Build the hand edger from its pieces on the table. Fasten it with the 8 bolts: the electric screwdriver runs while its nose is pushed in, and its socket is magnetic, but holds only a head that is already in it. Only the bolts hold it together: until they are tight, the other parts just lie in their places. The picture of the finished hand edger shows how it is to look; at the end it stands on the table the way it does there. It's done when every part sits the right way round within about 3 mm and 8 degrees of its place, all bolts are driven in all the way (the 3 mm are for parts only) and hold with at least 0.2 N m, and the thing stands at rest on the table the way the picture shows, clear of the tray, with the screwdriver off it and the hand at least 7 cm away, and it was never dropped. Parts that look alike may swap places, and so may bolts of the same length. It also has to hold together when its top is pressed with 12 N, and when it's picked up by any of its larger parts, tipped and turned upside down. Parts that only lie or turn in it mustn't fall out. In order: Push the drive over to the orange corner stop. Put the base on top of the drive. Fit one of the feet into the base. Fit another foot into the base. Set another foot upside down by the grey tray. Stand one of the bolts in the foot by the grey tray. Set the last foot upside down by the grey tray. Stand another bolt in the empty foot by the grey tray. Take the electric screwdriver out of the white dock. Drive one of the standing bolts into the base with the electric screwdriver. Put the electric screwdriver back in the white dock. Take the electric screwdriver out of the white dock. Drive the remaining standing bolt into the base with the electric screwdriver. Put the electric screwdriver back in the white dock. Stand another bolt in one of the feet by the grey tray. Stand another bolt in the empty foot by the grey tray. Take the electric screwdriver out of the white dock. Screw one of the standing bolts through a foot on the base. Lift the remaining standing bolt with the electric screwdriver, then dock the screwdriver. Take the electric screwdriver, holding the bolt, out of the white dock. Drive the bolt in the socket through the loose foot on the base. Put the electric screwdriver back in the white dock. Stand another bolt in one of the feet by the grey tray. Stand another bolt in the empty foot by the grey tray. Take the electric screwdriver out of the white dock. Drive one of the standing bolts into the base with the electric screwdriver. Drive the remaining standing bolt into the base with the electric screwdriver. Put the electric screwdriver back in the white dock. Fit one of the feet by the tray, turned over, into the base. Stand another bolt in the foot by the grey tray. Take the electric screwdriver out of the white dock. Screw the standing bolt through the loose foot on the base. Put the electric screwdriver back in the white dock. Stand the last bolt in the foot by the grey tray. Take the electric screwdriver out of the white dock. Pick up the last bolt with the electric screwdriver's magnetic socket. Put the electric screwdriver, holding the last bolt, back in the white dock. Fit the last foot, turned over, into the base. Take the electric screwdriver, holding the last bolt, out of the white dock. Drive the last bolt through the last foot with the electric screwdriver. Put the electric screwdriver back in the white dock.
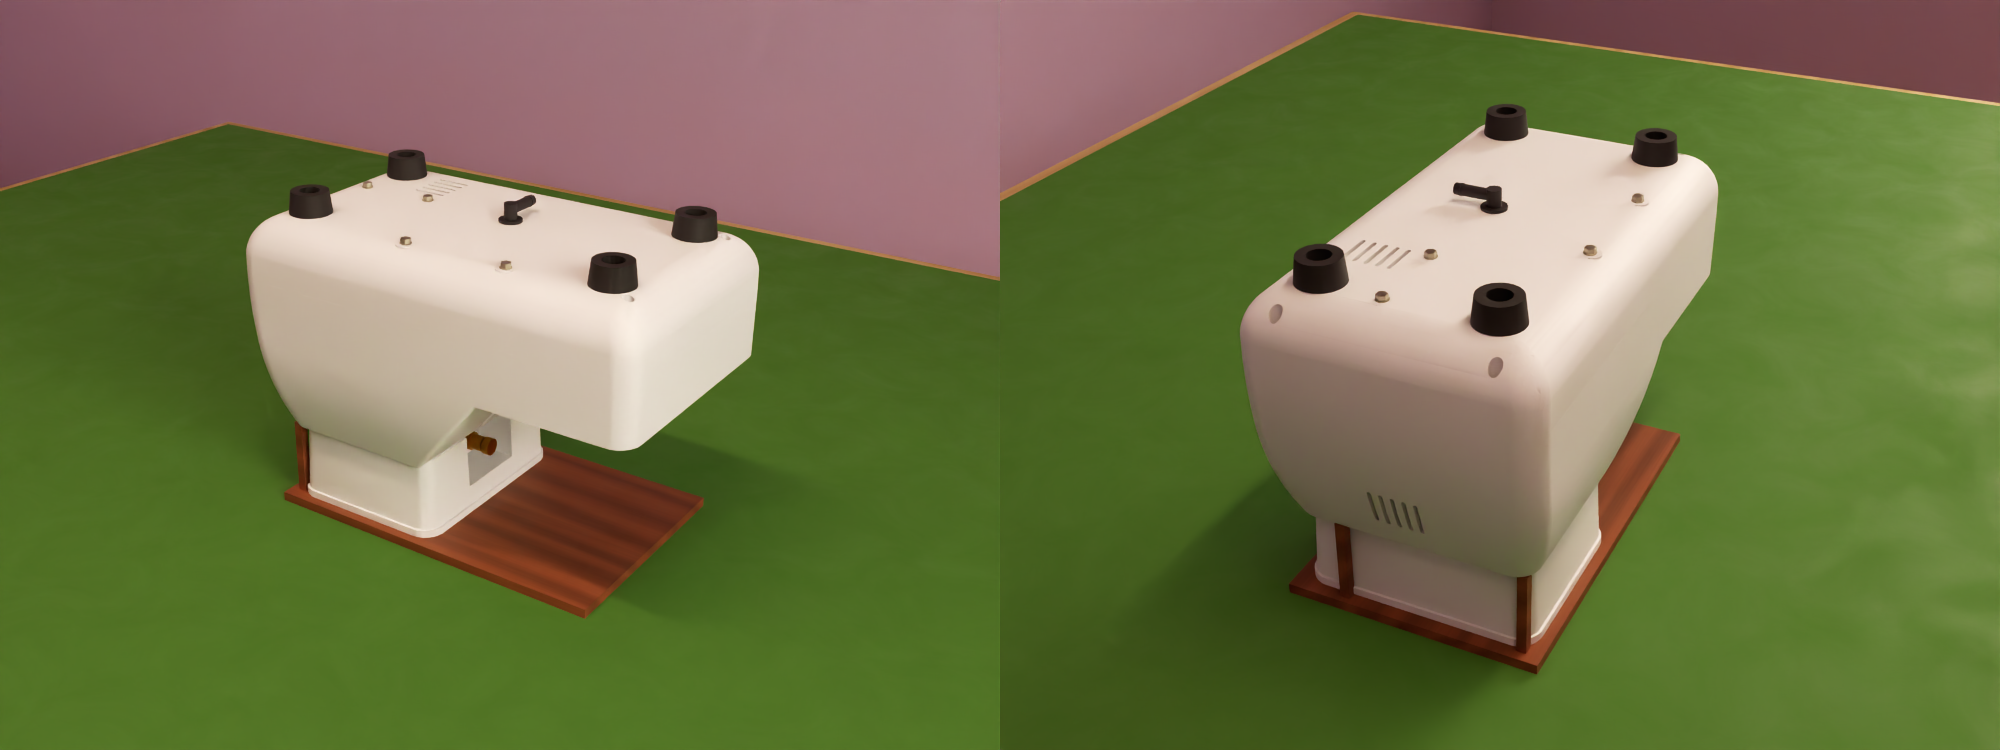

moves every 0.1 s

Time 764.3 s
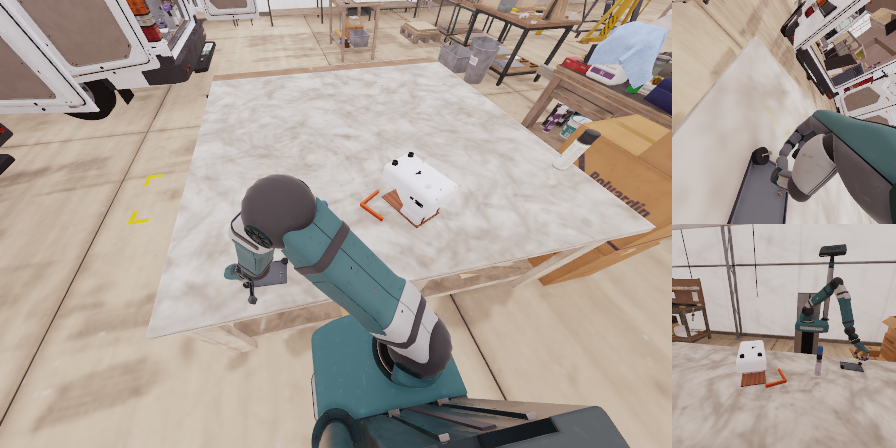C553 R420689331504597524402500518000t518538607i519552608m507543575e481559298

Rt500504500
Rt500504500
R494501501t500500499i500499499
R487503501500499500500t500502498i500496498m500500498
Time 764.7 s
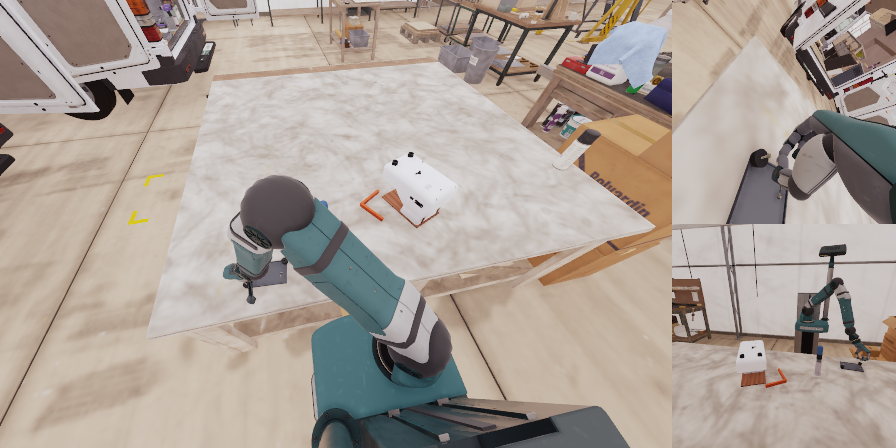C553 R418690331504597524401500517000t517540607i519552608m507543575e481559298

R487507501t501504497i501494497m500500497
R492510501500499500500t501506497i501494497m500500497
R497509500i501495497m500500497
R501507498m500500497
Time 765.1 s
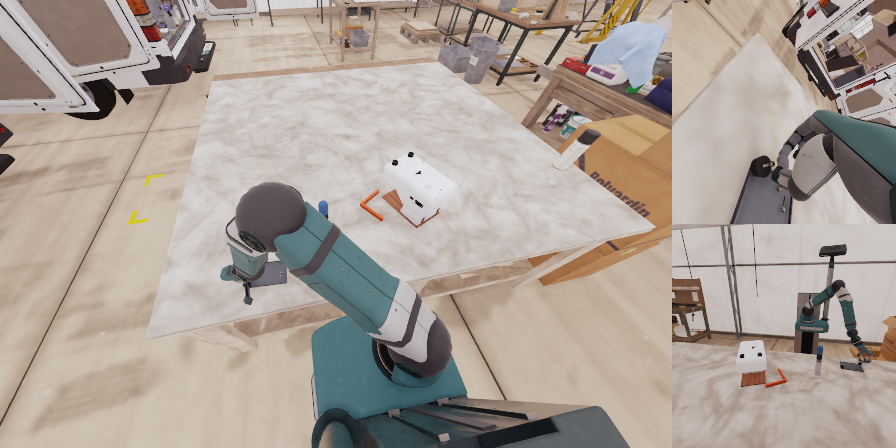C553 R415693331504597524401500516000t517540606i519550607m507544571e478563299

R503504498m500500497
R504502498m500500497
R504500497m500500497
R504500497m500500497
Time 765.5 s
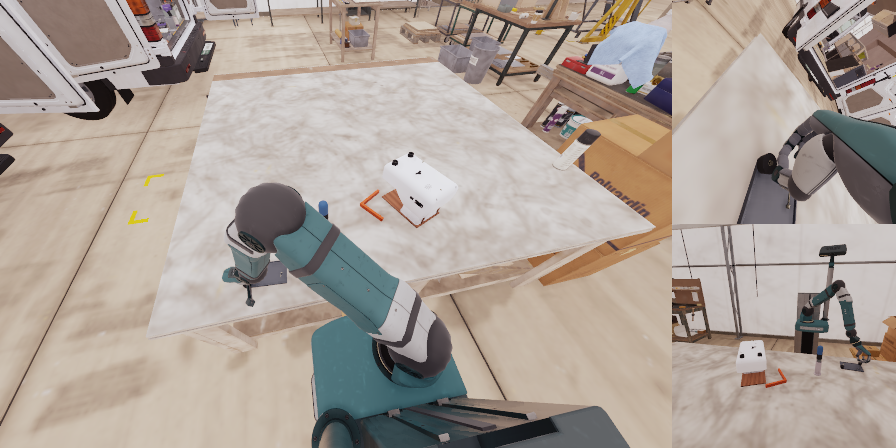C553 R416694330504597524401500516000t517540606i519550607m507544567e478563299

R504500497m500500497
R503499497m500500497
R502497498t501505497m500501498
R501493500
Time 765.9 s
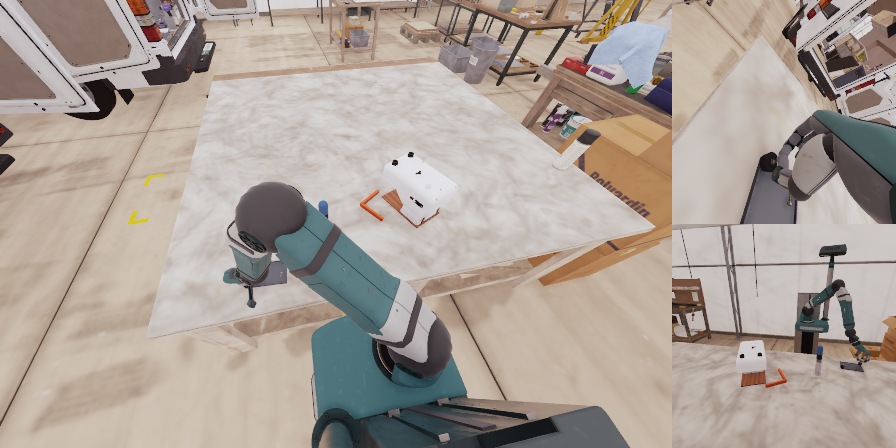C553 R418694329504597524401500516000t517540606i519550607m507544564e478562298

R503490502t501504498i501498498m500500501
R507489504500501500500t501499499i500504499m499501504
R506492504t500494501i499509500m499499509
Rt500493502i499509501m500499509
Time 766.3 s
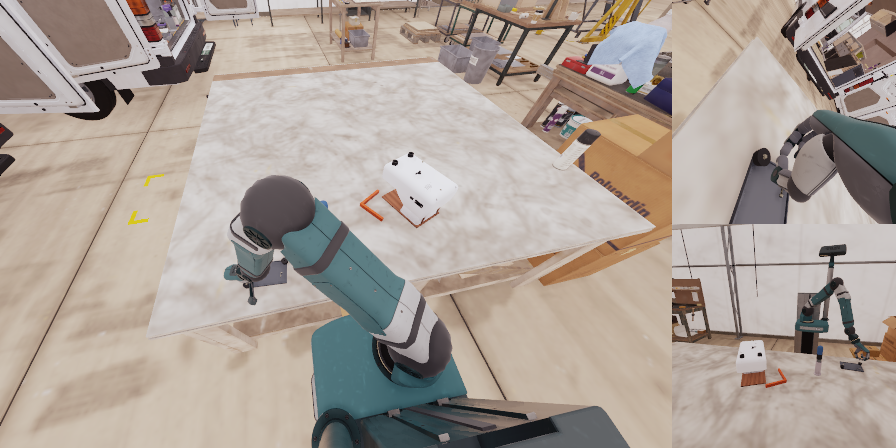C553 R419690330504597524401500517000t518537606i519556607m506544570e481559298

Rt500495501i499506501
hold
hold
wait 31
R502500501499501500500
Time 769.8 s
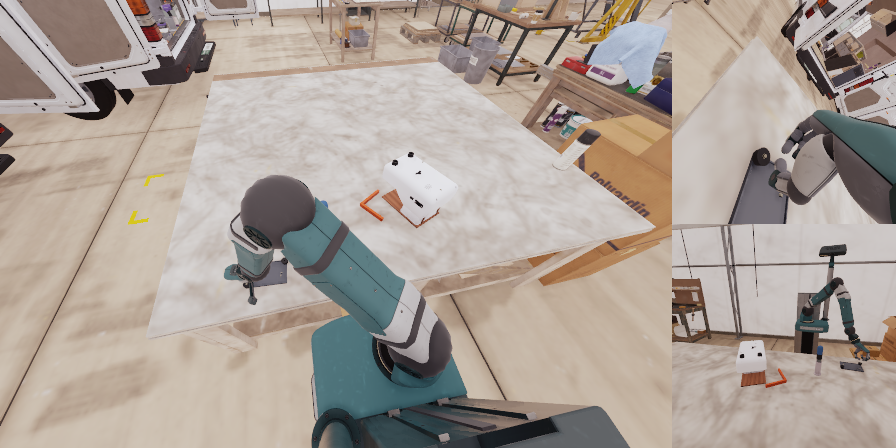C553 R420690330504597524401500517003t518534607i518560608m507543574e481559298

R507500502498504501500
R512500504497507501500t500501499i500499499
R518500507495510502500t500501500i500499500
R523500509494513503500t500501500
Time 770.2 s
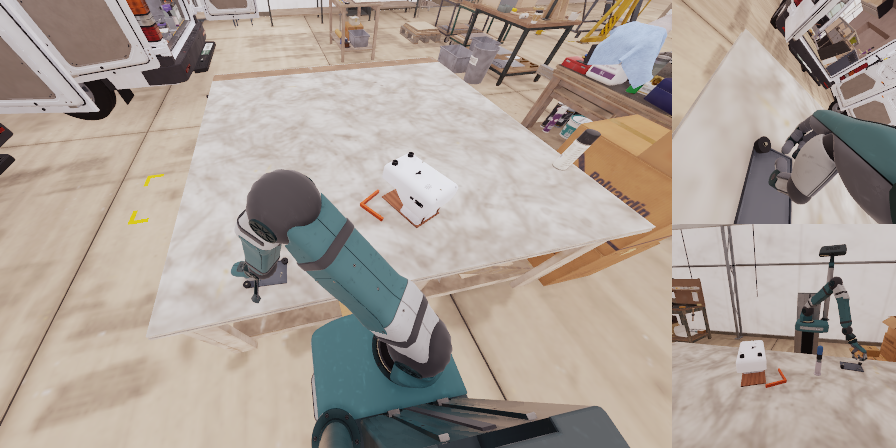C553 R426690332504598518404499529002t518534606i518560608m507543574e483558299

R524500510493515503500t500503499i500498499m500500499
R524500510493516503500t500504498i500497498m500500497
R525501510493516504500t500505498i500496498
R526500511493516504500t500502499i500498499m500500497
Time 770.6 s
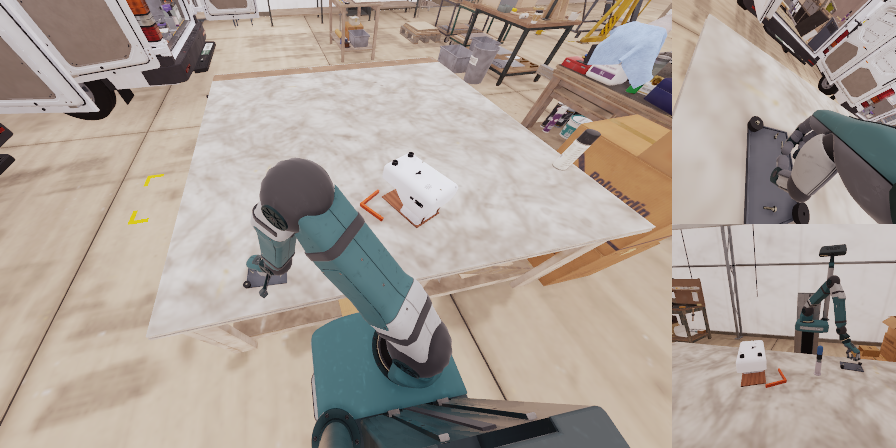C553 R435690335502600507412498548000t518538605i519557606m507543571e487556303

R526500511493516503500t500502499i500498499m500500497
R525501512494515503500t500501500i500499500m500500497
R524501512495515503500t500502500i500498500m500500497
R521501511495514503500t500501500m500500497
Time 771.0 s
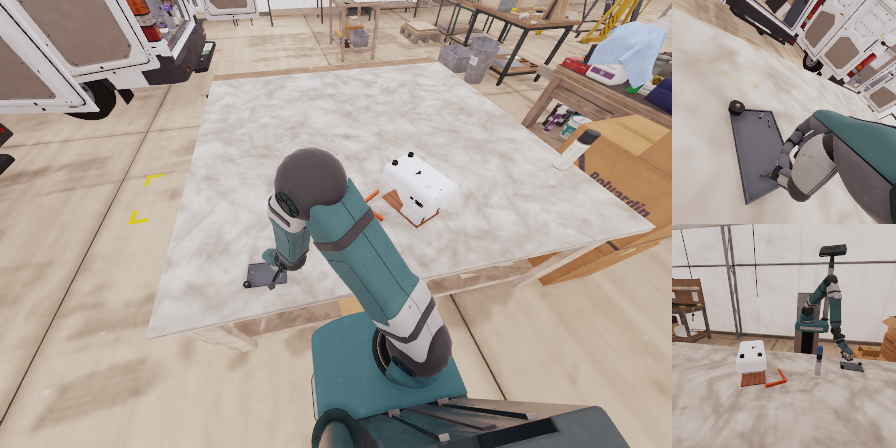C553 R446690340496600497428499569000t518540604i519555606m507543567e492554306

R516501507496510503500t500503500i500498500m500500497
R511500505498507502500t500503499i500497499m500500497
Rt500503499
Rt500503499i500497499m500501498
